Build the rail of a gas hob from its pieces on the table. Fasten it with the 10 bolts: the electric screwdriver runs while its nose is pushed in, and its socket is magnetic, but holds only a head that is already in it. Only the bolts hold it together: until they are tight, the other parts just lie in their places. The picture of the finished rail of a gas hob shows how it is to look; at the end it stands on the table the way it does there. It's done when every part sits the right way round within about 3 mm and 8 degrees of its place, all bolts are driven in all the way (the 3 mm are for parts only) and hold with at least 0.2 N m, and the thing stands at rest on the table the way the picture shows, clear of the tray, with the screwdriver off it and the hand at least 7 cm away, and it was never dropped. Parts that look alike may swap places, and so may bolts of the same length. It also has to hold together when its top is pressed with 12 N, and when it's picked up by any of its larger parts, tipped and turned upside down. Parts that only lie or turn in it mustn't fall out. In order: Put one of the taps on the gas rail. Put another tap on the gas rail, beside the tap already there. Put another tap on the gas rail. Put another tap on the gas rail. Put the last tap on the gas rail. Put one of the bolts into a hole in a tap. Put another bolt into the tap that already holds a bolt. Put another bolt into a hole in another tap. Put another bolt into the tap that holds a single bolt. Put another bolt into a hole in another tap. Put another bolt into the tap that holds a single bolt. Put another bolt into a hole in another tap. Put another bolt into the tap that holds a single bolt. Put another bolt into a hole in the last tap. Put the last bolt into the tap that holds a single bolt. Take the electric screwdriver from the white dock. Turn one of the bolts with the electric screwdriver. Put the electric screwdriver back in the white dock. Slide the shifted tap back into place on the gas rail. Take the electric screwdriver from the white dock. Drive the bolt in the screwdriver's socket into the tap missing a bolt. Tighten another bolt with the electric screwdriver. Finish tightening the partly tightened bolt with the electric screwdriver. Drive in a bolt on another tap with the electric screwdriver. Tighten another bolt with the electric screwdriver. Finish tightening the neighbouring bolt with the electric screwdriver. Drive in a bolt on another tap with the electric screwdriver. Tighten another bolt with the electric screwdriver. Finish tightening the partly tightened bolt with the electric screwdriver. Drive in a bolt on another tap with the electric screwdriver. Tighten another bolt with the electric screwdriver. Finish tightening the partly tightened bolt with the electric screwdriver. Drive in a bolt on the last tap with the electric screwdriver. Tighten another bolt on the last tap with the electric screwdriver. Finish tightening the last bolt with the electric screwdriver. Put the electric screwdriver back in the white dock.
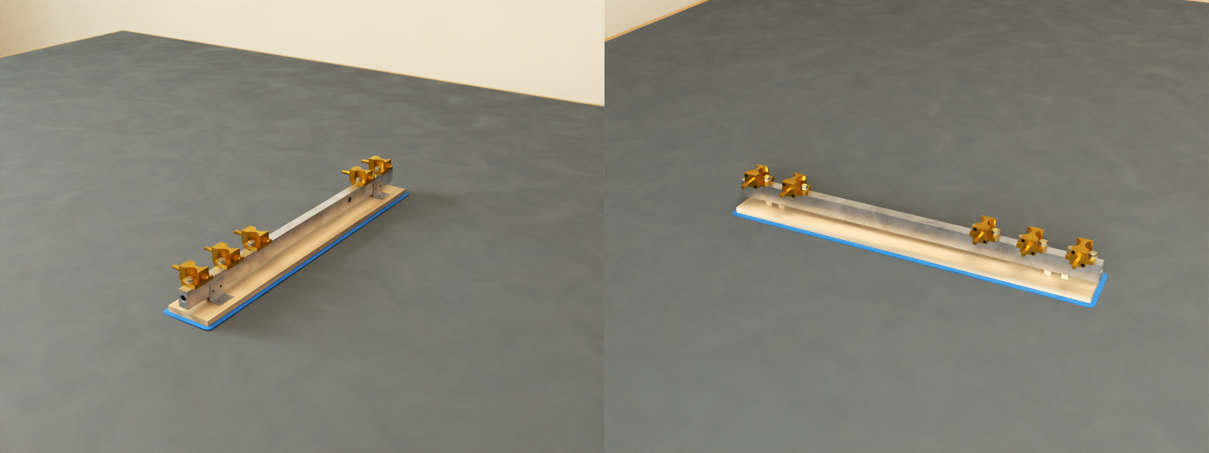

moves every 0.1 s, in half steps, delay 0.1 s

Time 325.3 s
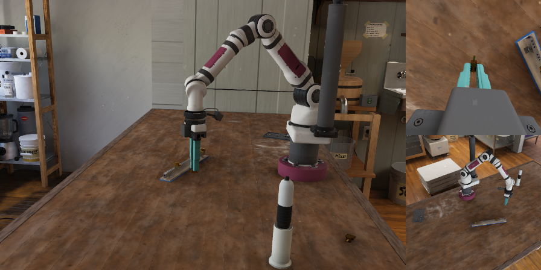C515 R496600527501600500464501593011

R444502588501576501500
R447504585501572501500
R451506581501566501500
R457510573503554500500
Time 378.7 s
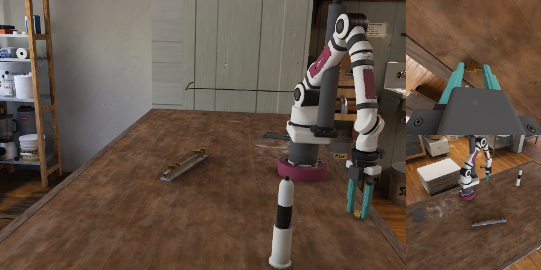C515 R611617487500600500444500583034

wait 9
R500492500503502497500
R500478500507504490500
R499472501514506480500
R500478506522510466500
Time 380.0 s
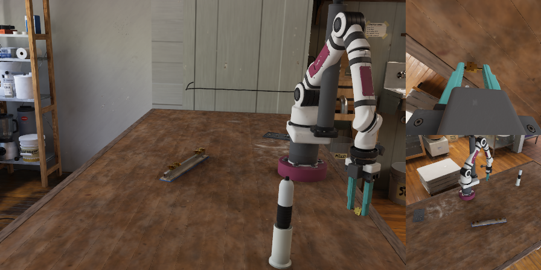C515 R611614487505600503446500584034

R503484506529514453500
R504488504532516444500
R504492501532516439500
R506496500529518436500
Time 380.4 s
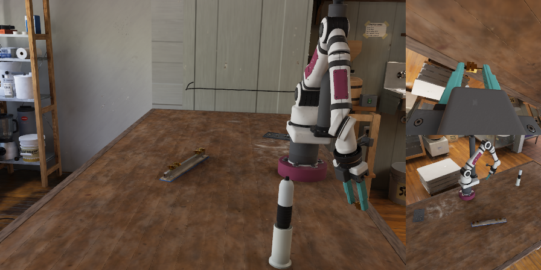C515 R611611488540589521455499589034

R504500499526518436500
R501504499525518437500
R501510499522518440500
R501518499518516445500
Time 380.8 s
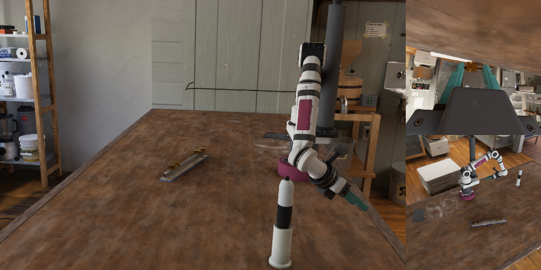C515 R612611487578557527467500594034

R500524500512512459500
R499524501507506479500
R500518503
hold
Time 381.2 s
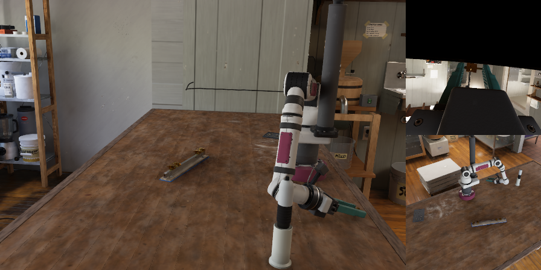C515 R612616487591533525474500596034

hold
R500500500
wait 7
R500500500500500500515
R500500500500500500512
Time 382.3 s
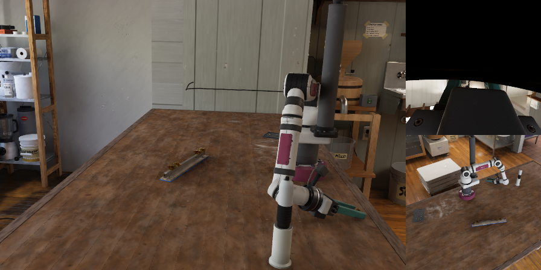C515 R612617487591534525474500596034

hold
hold
hold
R500494500
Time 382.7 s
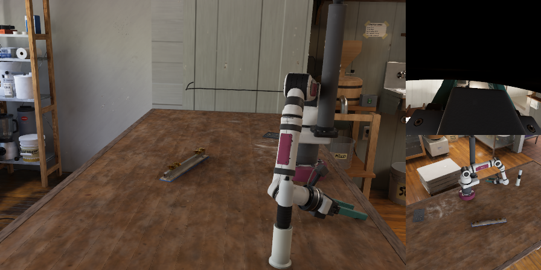C515 R612617487591534525474500596046

R500486500
R499478501
R499474501499496501480
R499480504495478514500
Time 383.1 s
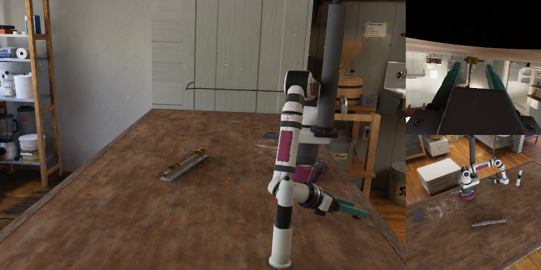C515 R612614487591534525474500596046

R500492506489458528500
R497500506483446534500
R494502506479444533500
R493500504476444533500
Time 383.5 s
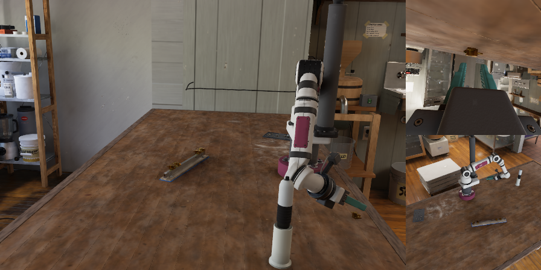C515 R611612488575551543450501587026

R492500503473444530500
R493500499469444526500
R494500497466444523500
R494500494466446520500
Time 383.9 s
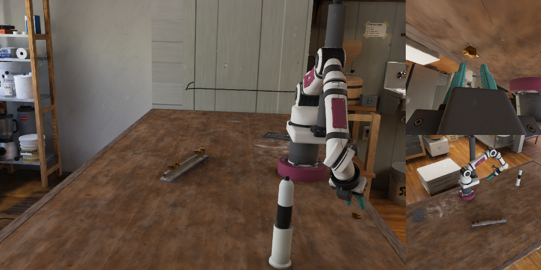C515 R610611489541573554420501559026

R494498494465446516500
R496498493462444513500
R498498490461444509500
R500498489462444505500
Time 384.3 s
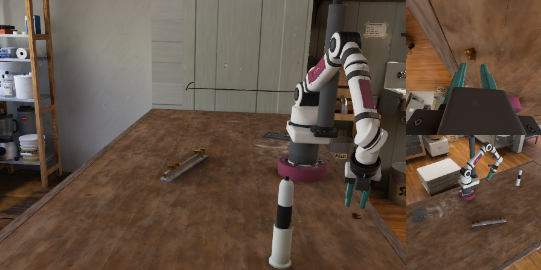C515 R609611487510590543403501523026

R503498489462446502500
R504502490465452499500
R504504493472460495500
R504502496484476496500
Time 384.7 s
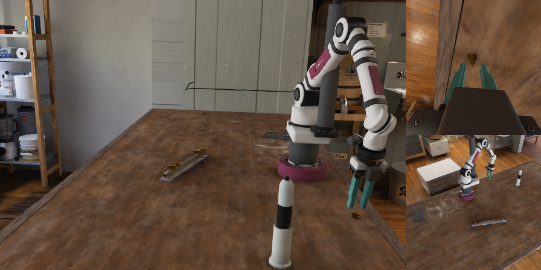C515 R609611485497598517401500484026

hold
R500500500
hold
hold
hold
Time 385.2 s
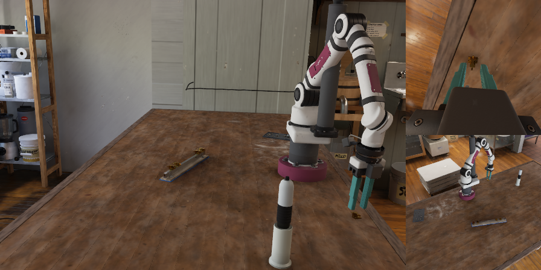C515 R610612485497599510404500474026

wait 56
R500504500
R503514500500502500500
R503520500500504500500
R503520500
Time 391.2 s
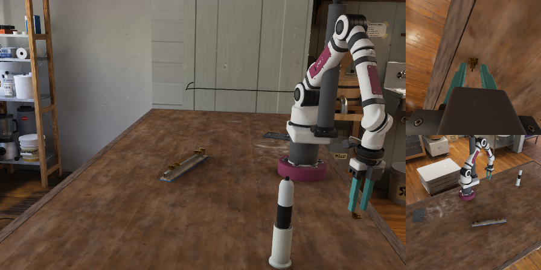C515 R610613485497599510403500474026

R503516500499502499500
R503510500499502499500
R501506501500502500500
R500502500
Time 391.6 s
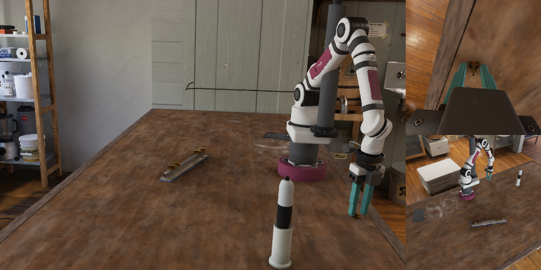C515 R611616485498599510403500476026

hold
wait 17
R500502500
hold
hold
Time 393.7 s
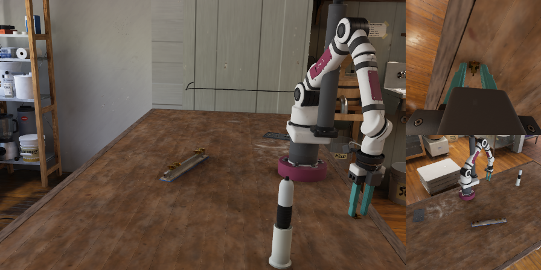C515 R611617485498599510403500476026

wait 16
R500500500500500500474
hold
hold
hold
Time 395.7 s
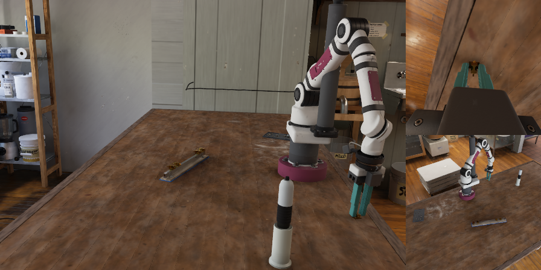C515 R611617485498599510403500476011

hold
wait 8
R497498500
R487486502
R472472503500498500500
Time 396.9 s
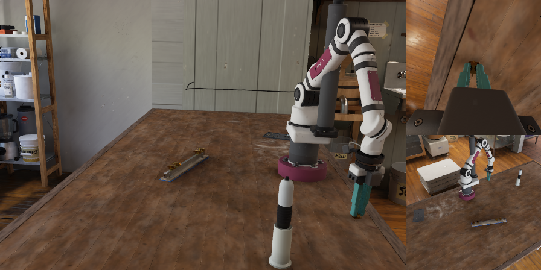C515 R610616485498599510403500476011

R445464508499492501500
R418464509500486503500
R404468512501482501500
R397472514503480503500
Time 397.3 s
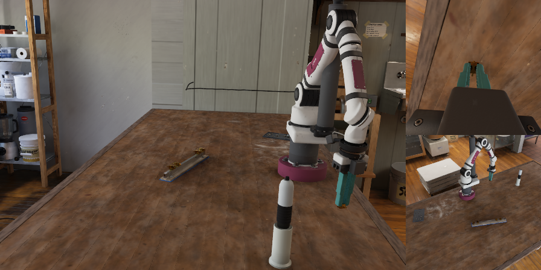C515 R597609486498600509405501470011

R393476515501478504500
R391480520501478504500
R391484522500478503500
R391488522500476503500
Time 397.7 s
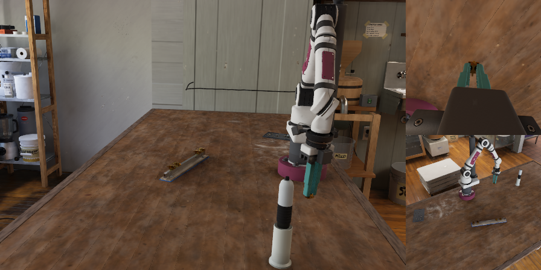C515 R575604490497600509410501455011

R393488524501476504500
R394488525501476504500
R394492528501478504500
R396494532501478504500
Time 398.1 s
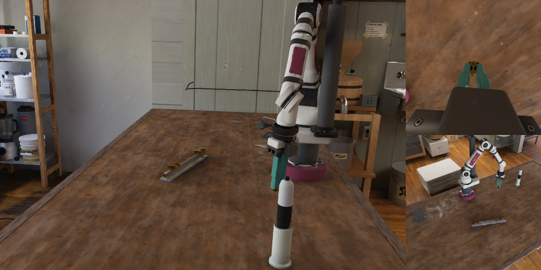C515 R554602495495600508419501441011

R397496537501478504500
R394498539500478503500
R397500542500478503500
R400498545501480504500
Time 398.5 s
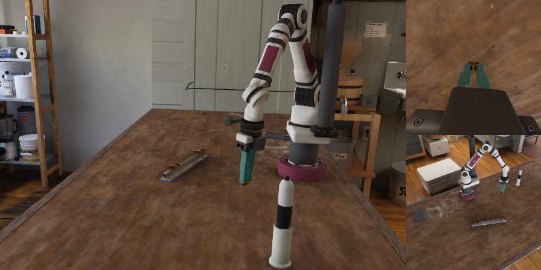C515 R532601503494600506430501429011

R403496548501482504500
R403496551501482504500
R406500553501482504500
R407502558500482503500
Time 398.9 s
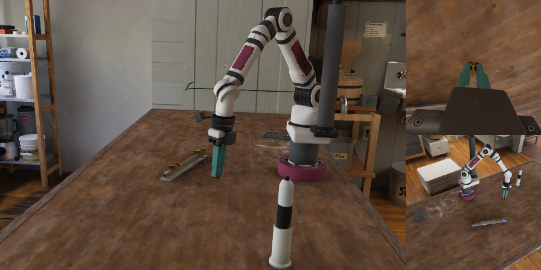C515 R513601513493600505440500420011

R412504562501484501500
R415502567503484503500
R417502573501486504500
R420506576500486503500
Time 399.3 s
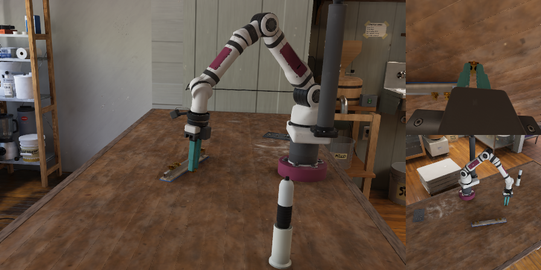C515 R495601527492600504450500414011

R426508573501488501500
R433510566503490503500
R444512554
R455512546501496501500
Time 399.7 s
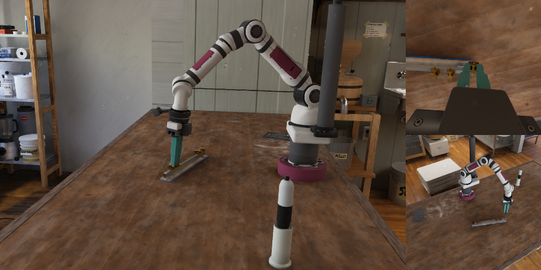C515 R481603541491600504457500410011

R468514533
R479514521
R489510511
hold
